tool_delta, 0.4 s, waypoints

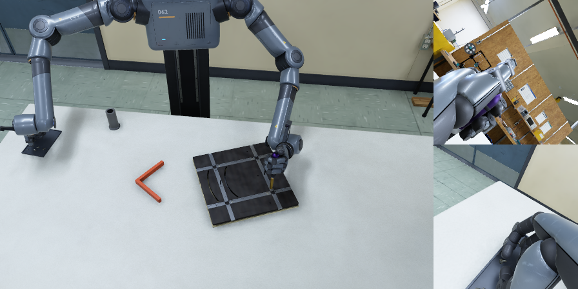R -747 1069 1030, -27 96 -3, -4 2 100, 2, tips 17 33 107, 25 60 109, 6 44 75, -13 40 67. L 139 897 781, -92 -24 -31, -37 22 90, 0, tips 69 -94 79, 25 -47 84, 6 -36 73, -13 -37 72. Base. Camera 1087, 0 73 69, 100 0 0

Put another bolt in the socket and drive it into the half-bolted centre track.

R500499500500500500501t500501500i500499500m500500500r500500499 L493501497500499498500t498499500i500500498m500498496r500499497 B500500500
